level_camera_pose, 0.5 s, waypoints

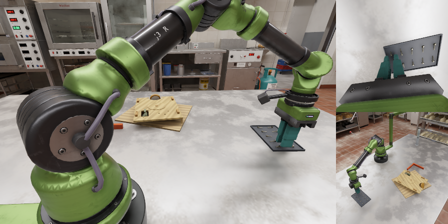R 351 286 391, 0 100 0, 5 0 100, 13. Camera 314, -1 43 90, 100 1 0
R588571348500600500505500600013

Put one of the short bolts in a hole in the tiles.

R588574348500600500505500600014
